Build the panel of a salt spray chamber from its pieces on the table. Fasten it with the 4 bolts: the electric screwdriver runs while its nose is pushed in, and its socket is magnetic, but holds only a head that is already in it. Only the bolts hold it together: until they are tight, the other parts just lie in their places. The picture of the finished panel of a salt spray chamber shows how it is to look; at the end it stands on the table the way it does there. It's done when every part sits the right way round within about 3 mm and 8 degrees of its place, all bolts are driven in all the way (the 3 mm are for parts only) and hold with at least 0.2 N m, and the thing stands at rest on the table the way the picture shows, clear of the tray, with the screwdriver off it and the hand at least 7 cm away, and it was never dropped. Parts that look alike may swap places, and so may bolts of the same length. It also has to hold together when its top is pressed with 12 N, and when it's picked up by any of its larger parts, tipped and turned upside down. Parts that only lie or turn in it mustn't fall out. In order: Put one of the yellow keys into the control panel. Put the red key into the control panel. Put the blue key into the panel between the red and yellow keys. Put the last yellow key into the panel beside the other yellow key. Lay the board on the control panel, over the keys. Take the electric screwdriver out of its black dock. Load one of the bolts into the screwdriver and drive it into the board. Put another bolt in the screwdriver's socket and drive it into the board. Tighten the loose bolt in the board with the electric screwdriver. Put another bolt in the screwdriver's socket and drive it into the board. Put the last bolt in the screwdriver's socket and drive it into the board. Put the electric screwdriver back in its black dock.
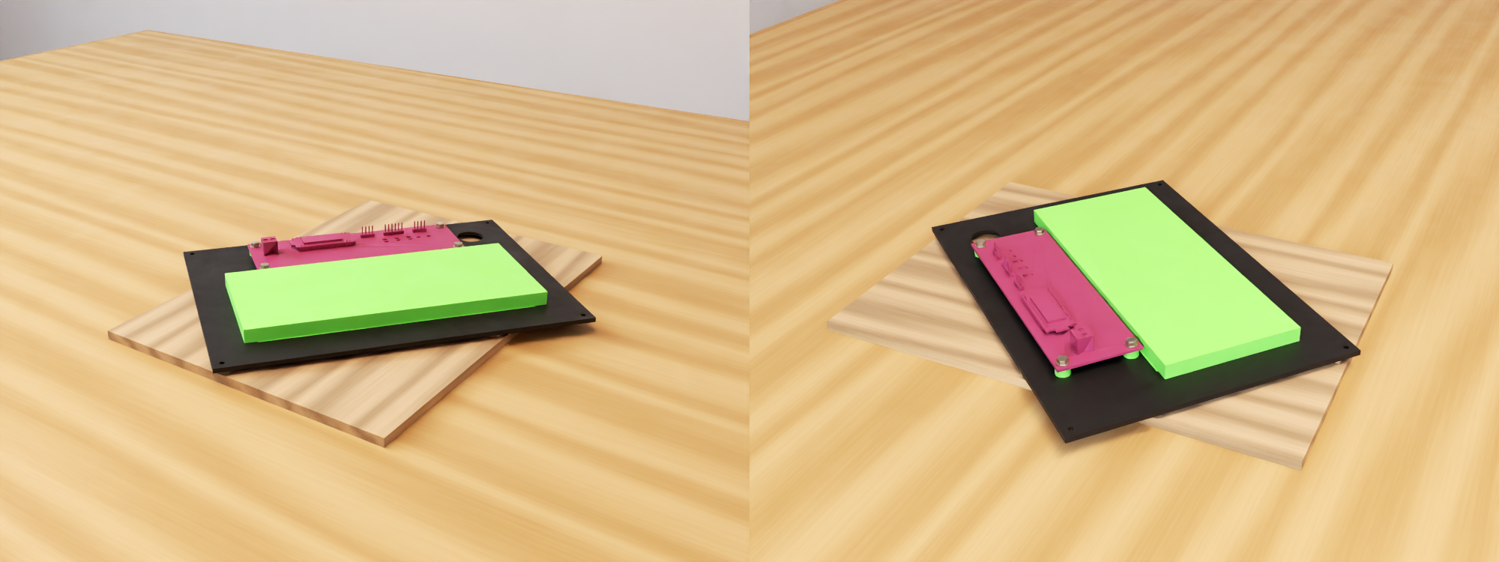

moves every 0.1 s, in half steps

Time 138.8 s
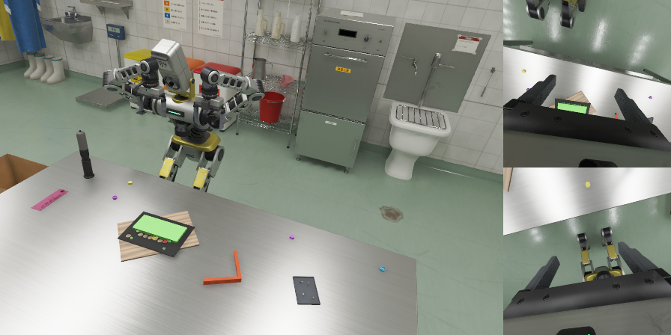C533 R404671615500600500407500536110e350649649 L471668589500600500593500464110e519641636

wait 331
R500502500 L500502500
Re491490496 Le510488498
Re487484496
Re485482495 Le514480498
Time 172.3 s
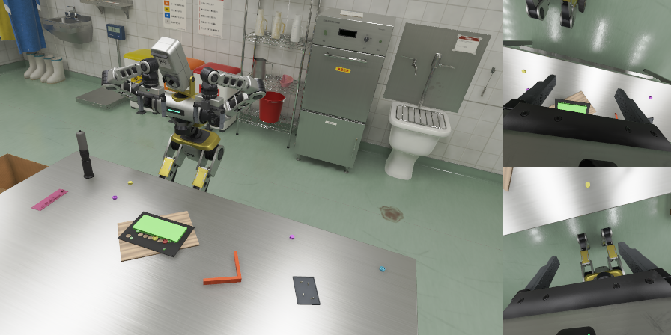C533 R404671615500600500407500536110e348648649 L471668589500600500593500464110e520639636

Re486484493 Le513480497
Re486480493 Le515478496
Re486478493 Le515476496
Re486476493 Le513474496
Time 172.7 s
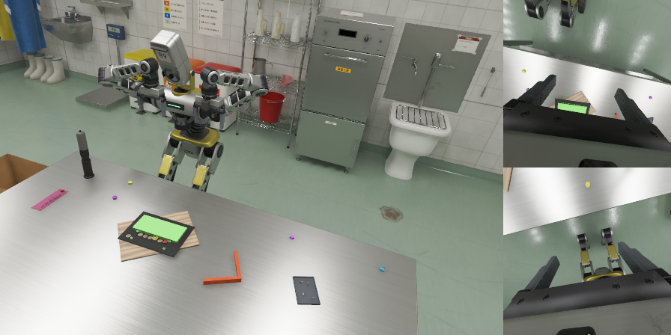C533 R404672615500600500407500536110e345643647 L471668589500600500593500464110e523634635

Re486476493 Le513474496
Re487476494 Le513474496
Re487478494 Le512476495
Re489478495 Le512476495
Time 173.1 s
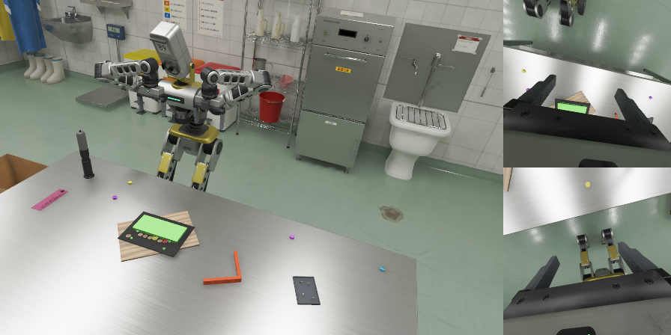C533 R404672615500600500407500536110e343638646 L471668589500600500593500464110e526629634

Re491480496 Le509478496
Le509480496
L500498500
R500498500e496488496 Le505486498
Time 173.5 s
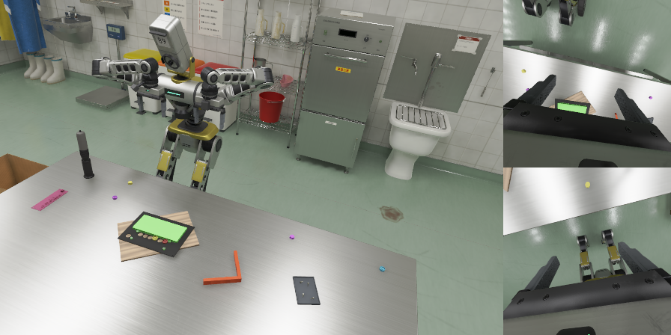C533 R404672615500600500407500536110e341635645 L471668589500600500593500464110e527625633

hold
hold
hold
hold
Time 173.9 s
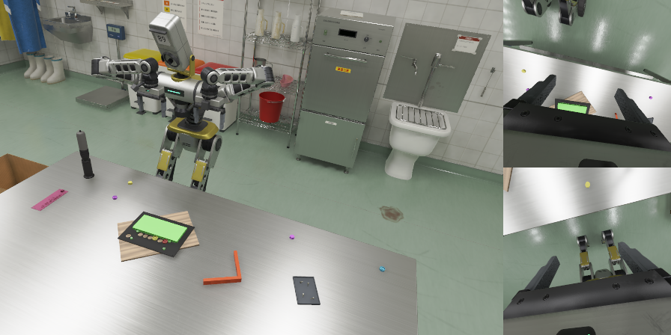C533 R404672615500600500407500536110e340634645 L471668589500600500593500464110e528624633

hold
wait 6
L503498499500498500500
L507498499500494500500
L512496499499490502500
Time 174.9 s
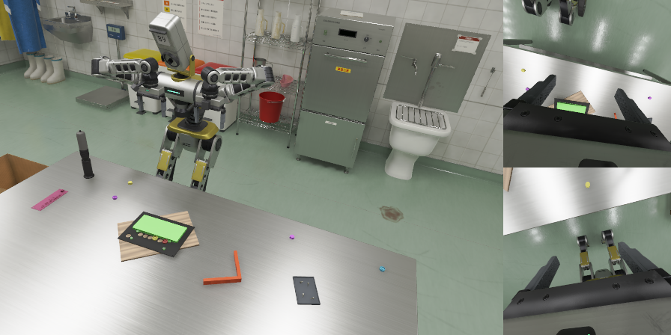C533 R404672615500600500407500536110e340634645 L472668589500600500594500466110e528624633

L517496502500488504500
L521494502500484504500e514508516
L526494502500480504500
L529492501500476504500e519512521
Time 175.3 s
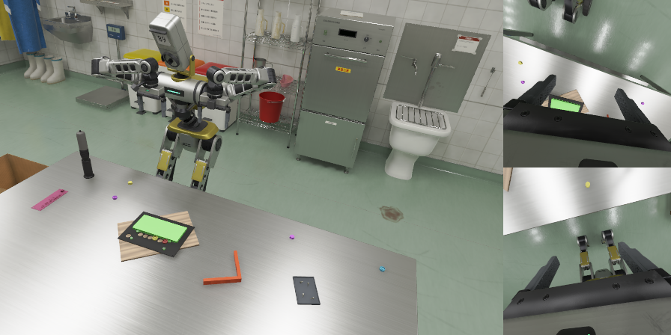C533 R404672615500600500407500536110e340634645 L476667590497600500597503477110e531626636

L532494503501472507500
L534496504502470510500e524522523
L534498504502468510500
L535498506504468511500e523528521
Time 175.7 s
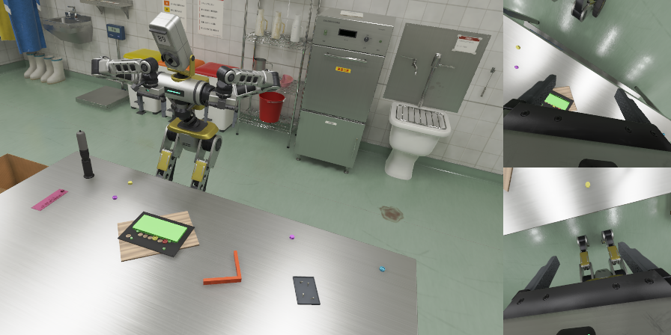C533 R404672615500600500407500536110e340634645 L483666590490600499600510499110e537631641

L534500508505466512500
L530504506507466513500e522536518
L528508507509466513500
L523510507511468514500
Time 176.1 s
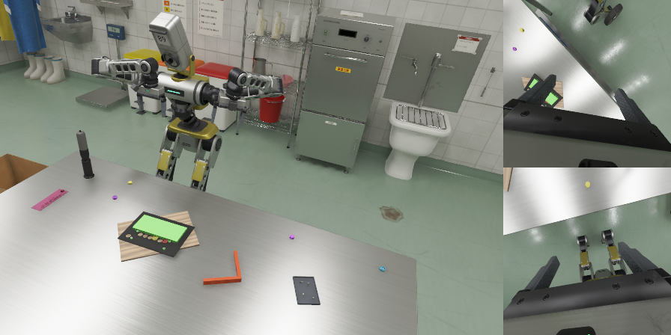C533 R404672615500600500407500536110e340634645 L490667592481598500595519525110e542640644

L518514504511472514500
L511516501511476514500
L504518500512480513500e508546493
L496520498512484513500e504550482
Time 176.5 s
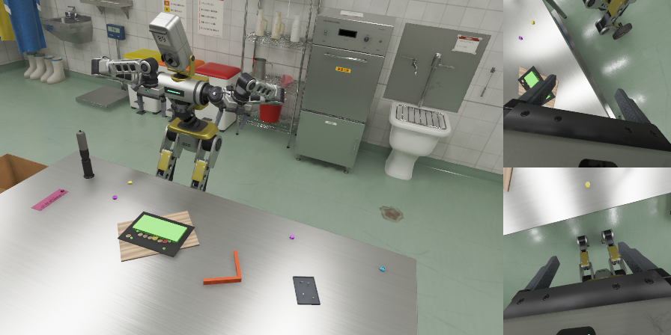C533 R404672615500600500407500536110e340634645 L493670592470595504586526543110e545650644

L489520495513488511500e501550476
L483518494513490511500e496544469
L477516493512492508500
L471510490511496505500e487534460
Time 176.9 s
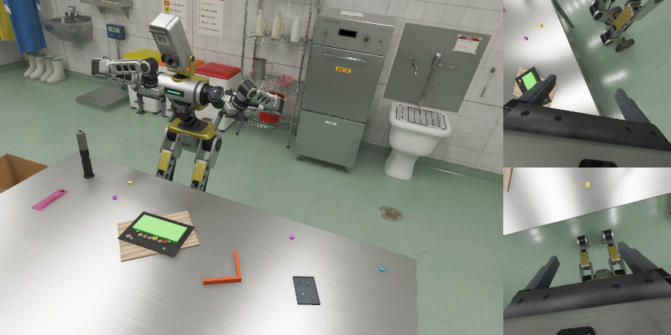C533 R404672615500600500407500536110e341634645 L489674591462592509580528553110e544660638

L467508490510500503500e480526454
L462506487505506498500e477518453
Re502504501 L456506485502512496500e473510451
L453504483497516496500e471502452
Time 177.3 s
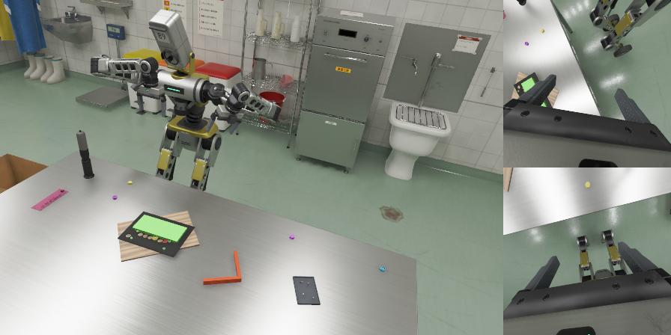C533 R404672615500600500407500536110e340633644 L482676589462591515582526551110e540664629

L449494481495522493500e463492444
Re503500504 L446488482492524489500e463478448
L455496487492520489500e469478460
Re504510504 L461488485490518488500e466474461
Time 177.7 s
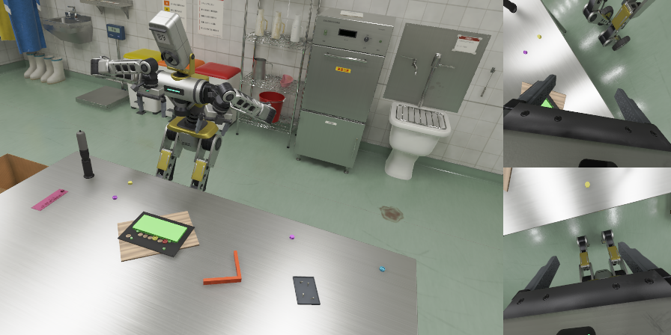C533 R404672615500600500407500536110e340634644 L472675585471594516590522537110e532662618

L462486487489518486500e468464466
L469486491490514484500e469468473
L473484491489514486500e472462479
L480486490489512486500
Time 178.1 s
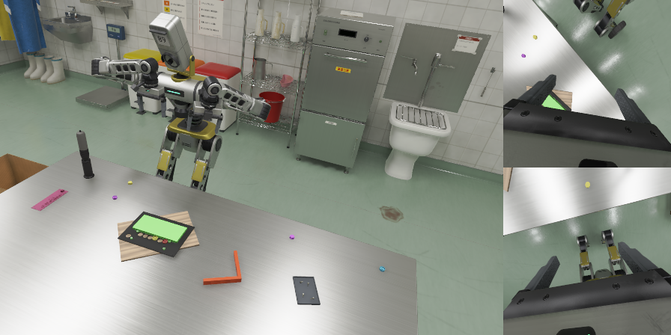C533 R404672615500600500407500536110e341634645 L465672583483598511596514525110e525655612

L482484491489510486500e478464487
L486488493489506486500
L487486494490506488500e482468496
L491488496492506489500
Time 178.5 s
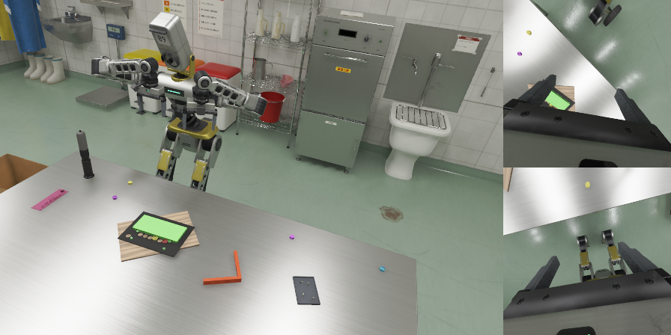C533 R404672615500600500407500536110e341634645 L461669581494600505598505518110e521648609

L494488495494504490500e487474498
L496490496495502493500
L497494496496500496500
L498496499497500496500
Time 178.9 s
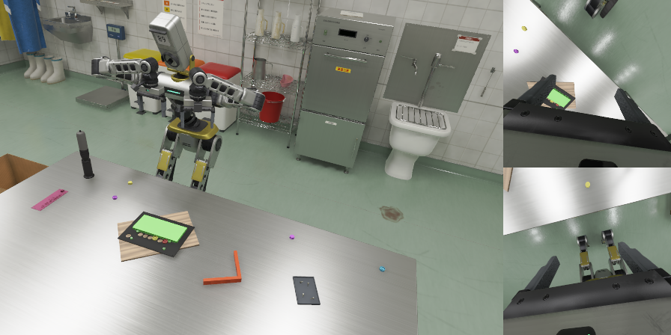C533 R404672615500600500407500536110e341634645 L460667580499600501599500516110e518644609

L500498500
hold
hold
hold
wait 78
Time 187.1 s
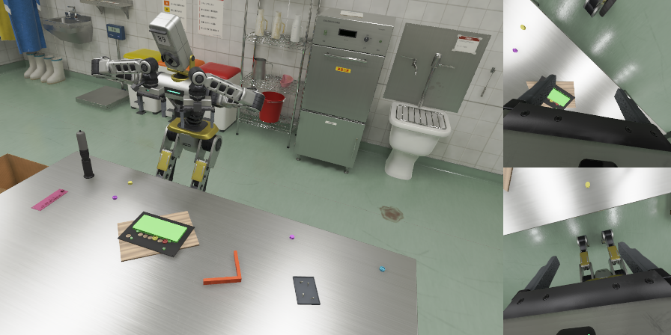C533 R404672615500600500407500536110e341634645 L460667580500600500599500516110e518644609

R503500499 L502500501 B500500504
R507500499500498500500 L510500503500498500500 B500500512
R513500496500496500500 L520500505500496500500 B500500520
R518500496500494500500 L527500509500494500500 B500500528
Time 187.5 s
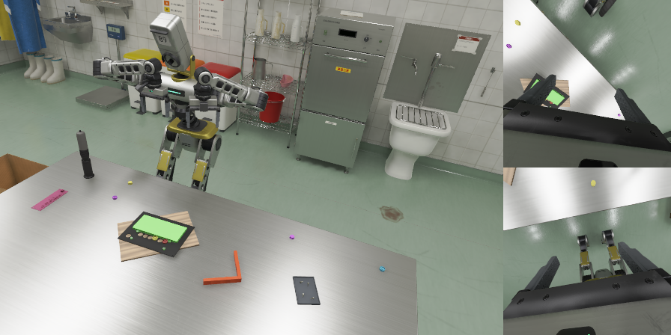C533 R409672614500600500405500530110e344634641 L468667582500600500598500522110e522644613

R520500496500492500500 L527500509500494500500e523498521 B500500535
R521500497500492500500 L526500511500494500500 B500500542
R521500497500494500500 L525500513500494500500e520498523 B500500549
R520500496500494500500 L525500513500492500500 B500500555
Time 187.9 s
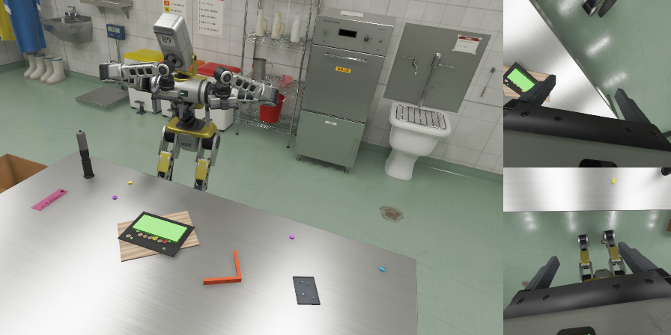C533 R425672612500600501401500512110e355634631 L488667592500600500592500539110e536644629

R518498500500494500500 L525498513500492500500e515500523 B500500561
R518498500500494500500 L522500513500494500500 B500500566
R517500502500494500500 L518500513500496500500e512498521 B500500571
R514500503498496499500 L516500513500496500500 B500500575
